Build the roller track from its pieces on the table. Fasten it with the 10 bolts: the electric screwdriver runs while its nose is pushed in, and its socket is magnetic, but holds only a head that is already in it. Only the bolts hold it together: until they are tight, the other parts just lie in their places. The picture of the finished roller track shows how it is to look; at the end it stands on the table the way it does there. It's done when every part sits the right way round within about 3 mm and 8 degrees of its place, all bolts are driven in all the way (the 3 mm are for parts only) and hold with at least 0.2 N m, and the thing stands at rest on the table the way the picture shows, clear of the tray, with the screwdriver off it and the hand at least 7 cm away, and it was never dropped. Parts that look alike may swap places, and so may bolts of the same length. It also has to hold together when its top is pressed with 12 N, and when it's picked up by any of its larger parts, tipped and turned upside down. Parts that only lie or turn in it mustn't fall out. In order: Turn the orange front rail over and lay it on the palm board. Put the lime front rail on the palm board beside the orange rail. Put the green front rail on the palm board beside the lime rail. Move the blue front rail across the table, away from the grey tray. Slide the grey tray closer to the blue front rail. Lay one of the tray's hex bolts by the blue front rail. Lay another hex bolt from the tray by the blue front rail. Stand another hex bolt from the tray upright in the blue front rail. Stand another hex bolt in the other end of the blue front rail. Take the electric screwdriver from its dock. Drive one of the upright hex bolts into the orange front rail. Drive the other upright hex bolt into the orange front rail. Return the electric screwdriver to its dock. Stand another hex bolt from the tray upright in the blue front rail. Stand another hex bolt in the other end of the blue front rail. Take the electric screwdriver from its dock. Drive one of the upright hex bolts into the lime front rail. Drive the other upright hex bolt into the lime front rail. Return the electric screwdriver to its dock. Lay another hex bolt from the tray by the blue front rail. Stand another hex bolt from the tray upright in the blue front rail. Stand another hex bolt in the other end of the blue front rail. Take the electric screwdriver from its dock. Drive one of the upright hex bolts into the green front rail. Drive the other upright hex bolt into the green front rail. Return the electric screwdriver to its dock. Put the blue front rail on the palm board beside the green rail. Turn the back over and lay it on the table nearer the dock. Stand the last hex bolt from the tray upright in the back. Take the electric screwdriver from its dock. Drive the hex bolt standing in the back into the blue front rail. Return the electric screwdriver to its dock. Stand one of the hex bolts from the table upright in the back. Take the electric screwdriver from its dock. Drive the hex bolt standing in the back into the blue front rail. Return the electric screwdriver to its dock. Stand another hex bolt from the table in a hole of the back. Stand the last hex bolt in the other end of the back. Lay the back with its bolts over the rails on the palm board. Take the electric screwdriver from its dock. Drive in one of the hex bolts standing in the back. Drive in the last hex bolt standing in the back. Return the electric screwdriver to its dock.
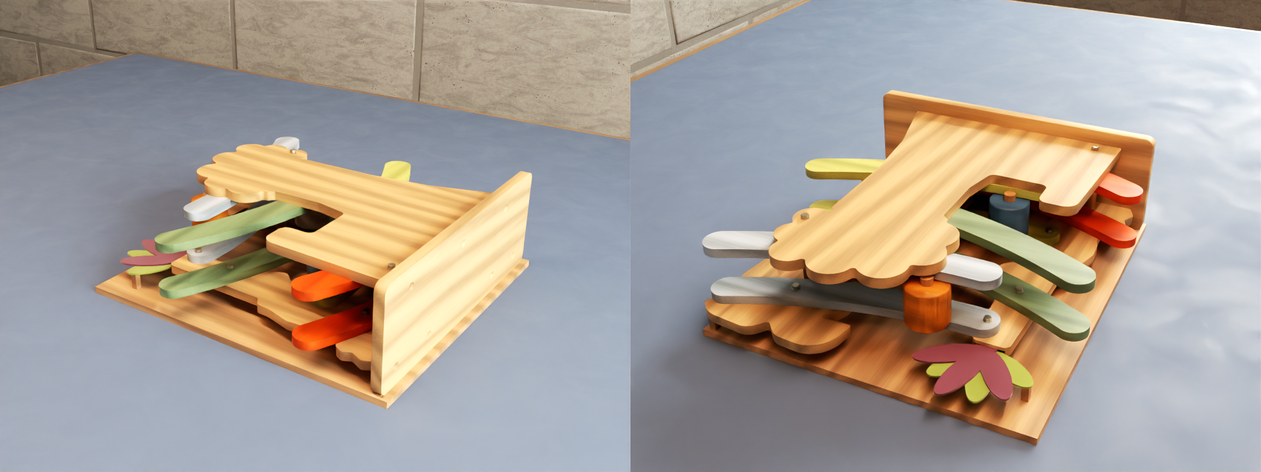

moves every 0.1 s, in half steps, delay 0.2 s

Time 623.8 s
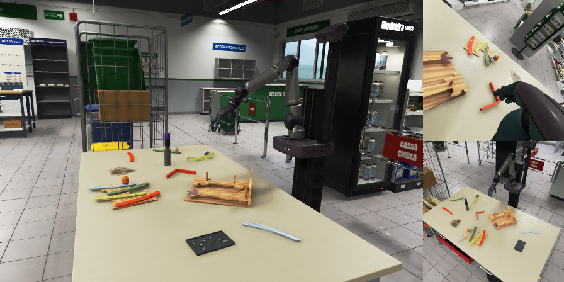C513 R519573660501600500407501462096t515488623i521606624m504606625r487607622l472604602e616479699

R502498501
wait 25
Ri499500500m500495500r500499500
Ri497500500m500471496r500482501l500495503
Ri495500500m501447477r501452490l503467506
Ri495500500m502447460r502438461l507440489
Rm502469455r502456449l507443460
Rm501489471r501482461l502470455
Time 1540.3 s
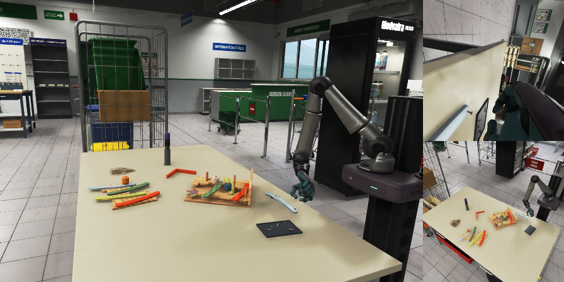C513 R595625546434556451561502421004t518533606i518561608m507543574r490540566l479539559e626505582

R498434499
R500456500
R500478500
hold
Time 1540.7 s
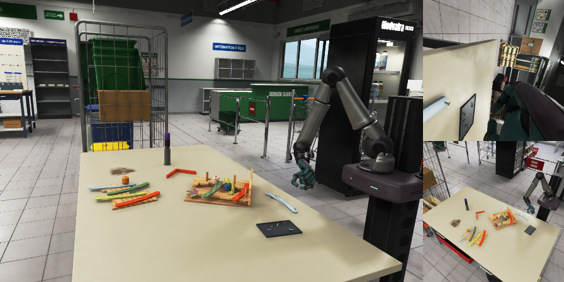C513 R595613546434556451561502421004t518533606i518561608m507543574r490540566l479539559e634497577

hold
hold
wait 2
B500498500
B500492500
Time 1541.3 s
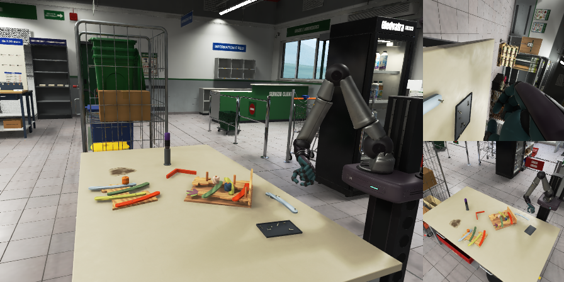C513 R595610546434556451561502421004t518533606i518561608m507543574r490540566l479539559e636495576

B500483501
B500473501
B500464501
B500456501
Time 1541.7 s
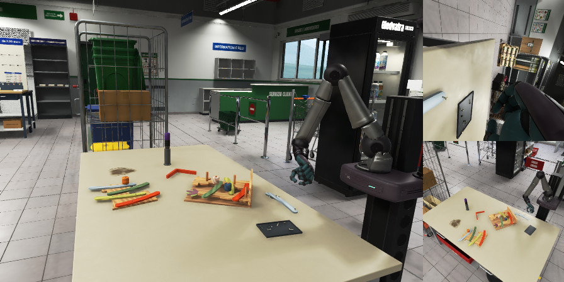C513 R592610551434556451561502421004t518533606i518561608m507543574r490540566l478539559e633495582

B500449502
B500443502
B500438502
B500434502
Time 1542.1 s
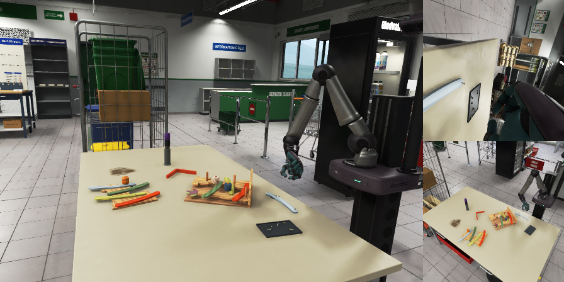C513 R585610570434556450561502421004t518533606i518561608m507543574r490540566l479539559e626495601

B500431502
B500429502
B500428503
B500428503
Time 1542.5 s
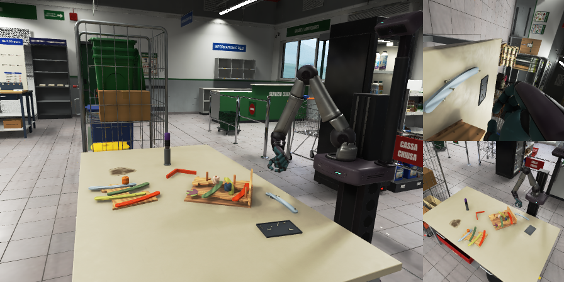C513 R575610593434556450562502421004t518533606i518561608m507543574r490540566l479539559e617495620

B500430502
B500434502
B500438502
R504498498 B499444502
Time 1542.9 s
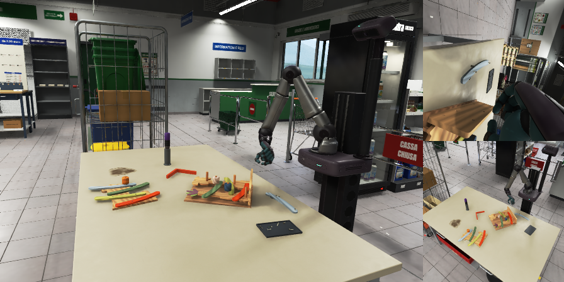C513 R562610623435556449562502422004t518533606i518561608m507543574r490540566l479539559e603495654

B499450502
B500457501
B500465501
R501500498 B500474501
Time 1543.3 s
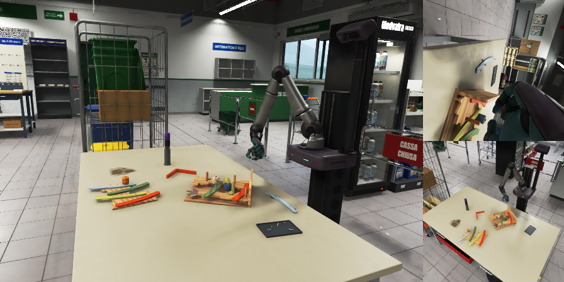C513 R554610642435556449563502422004t518533606i518561608m507543574r490540566l479539559e595495673

B500483501
B500492500
hold
hold
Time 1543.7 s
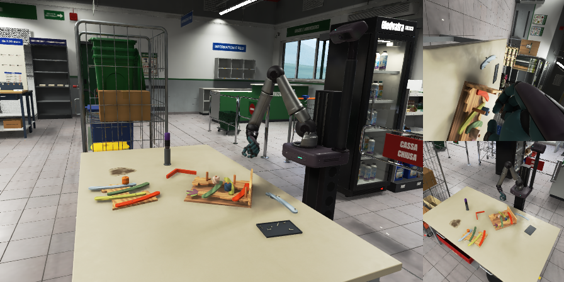C513 R551610650435556449563502422004t518533606i518561608m507543574r490540566l479539559e591495681

hold
hold
hold
hold
hold
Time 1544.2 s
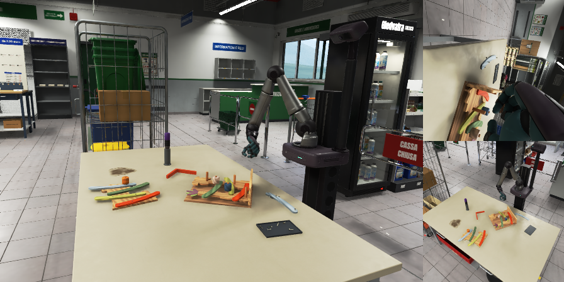C513 R551610649435556449563502422004t518533606i518561608m507543574r490540566l479539559e591495681

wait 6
Rt500497504i500502503m499500503
Rt500486513i499516514m499503519
Rt501473518i500532518m498524542
Rt499462513i504539511m499547546
Rt498471505i505525502m501558530
Rt497483499i505511499m502534510
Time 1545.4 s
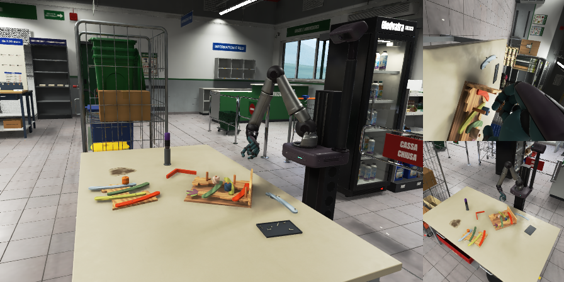C513 R551610649435556449563502422027t518520619i517578623m505547596r490540566l479539559e591495681

Rt498492498i503505499m502521500
hold
hold
hold
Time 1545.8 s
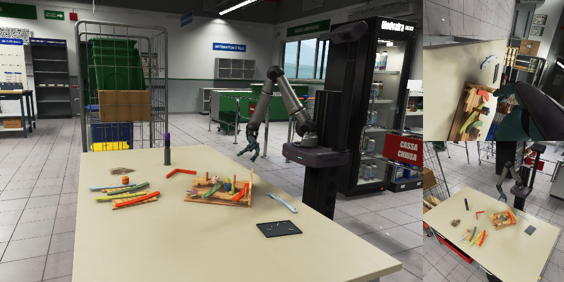C513 R551610649435556449563502422096t515489623i523605625m506603626r490540566l479539559e591495681

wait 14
R497494501498504499500
R493486503494508498500
R483476508487514494500
R472470513482520491500
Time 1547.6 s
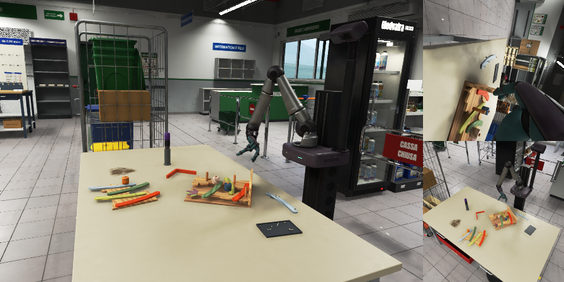C513 R550609649434556449561501421096t515488623i523606624m507607625r490540566l479539559e592495681

R457466517477526487500
R446464520474530488500
R439466520473534487500
R435470519473534487500t500501501i500499501m500499500
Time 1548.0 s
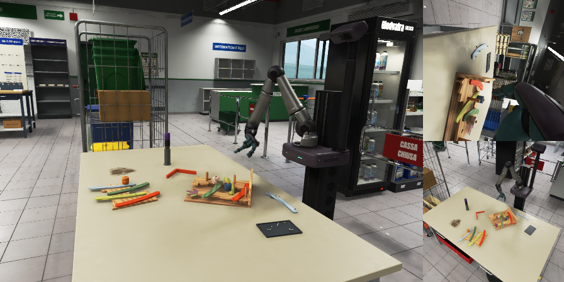C513 R544604652431554452550487414096t515488623i524606624m507607625r490540566l479539559e592496683

R432472520472534484500
R431476524472534484500i500497501
R431480529472534484500t500507502i500496501m500496500r500500499l500500499
R430484530472536484500t500504501i500501500m499500500r501500500l501500500
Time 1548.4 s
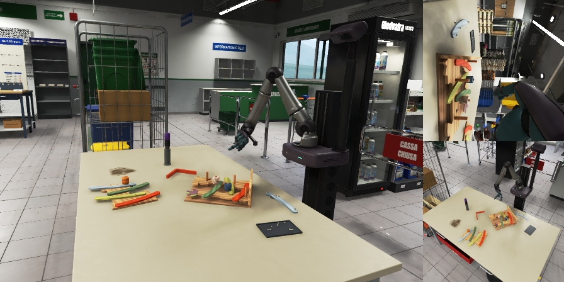C513 R532599656427554458529469410096t515488623i523603625m507606625r490540566l479539559e590498685

R431484531473534482500t500507502i501500500m500498500r500500499
R434484531473534482500t500509502i501500500m500497501r500500497l500500498
R436482532473534482500t500512503i500497501m500494501l500500497
R436484532473534482500t500505501i500499500m500497500r500500497
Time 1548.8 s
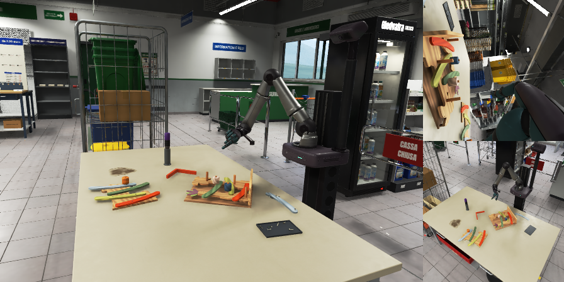C513 R519597662425555464507452412090t515496625i524599626m506603625r490540565l479539559e587500688

R436484535473534482500t500505501i500499500m500497500r500500497l501501498
R439484534473534482500t500499500i500501500m500501500r500500497l501501498
R442484534473534482500t500504500i500501500m500498500r500500497l501501498
R443484532472534484500t500499499i500504499m499500500r500501497l500500498
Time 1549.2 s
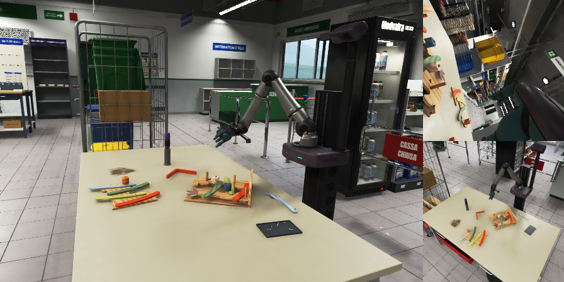C513 R508594668424558470484439422078t515504627i523594628m506599626r490540561l479540555e586502689

R443484532472534484500t500503500i500501500m500498500l500500498
R445486533472534484500t500498499m500500499r500501497l500500498
R446488534472534484500t500503500i500498500m500498500l500501498
R449490534472534484500t500499499i500500499m500499500r500501498
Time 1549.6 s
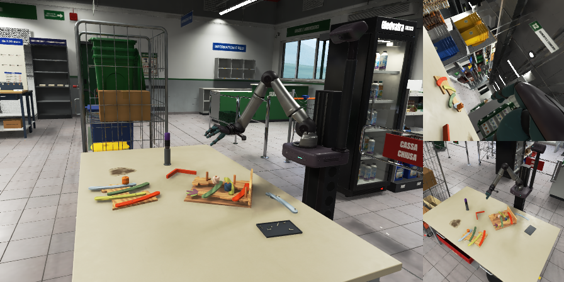C513 R498592674425561475463430439077t515505627i523596627m506598626r490541558l479540553e585503690

R451492535472534484500t500504500i500498500m500497501l500501499
R454492534472532484500t500500499i500500499m500499500r499501499l500501499
R456492534471532486500t500505500i500497500m500497500r499502499
R459492533471534486500t500500499i500499499m500499499
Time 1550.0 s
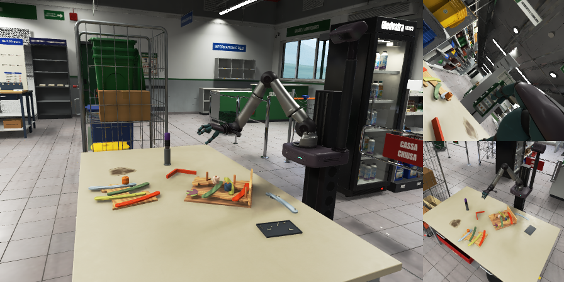C513 R489591680427565479446426461073t515507626i523594627m506596626r490542556l478542551e584503690

R459492533471534486500t500505500i500496500m500496500r500501500
R460492531470534487500t500501500i500498500
R460496531470534487500t500506500i500495500m500495500
R460498531469534489500t500492499i500503499m500500499r500497510l501497509
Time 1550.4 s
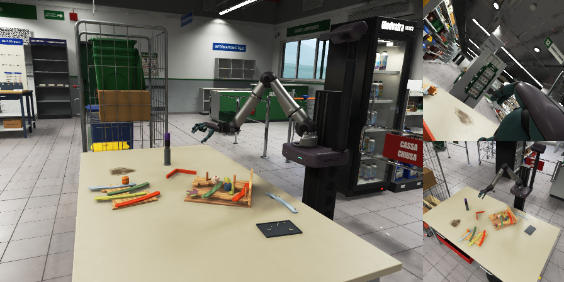C513 R481590686428567481434426486066t515511626i523591626m506592626r490543556l478542551e584504690

R462500528469534489500t500497499i500502499m500498499l501497508
R465498527469534492500t500493499i500504499l500498507
R468500527469534492500t500496499i500498499m500499500r500500502l500500502
R468502527469534492500t500498500i501500500r500500501l500500501
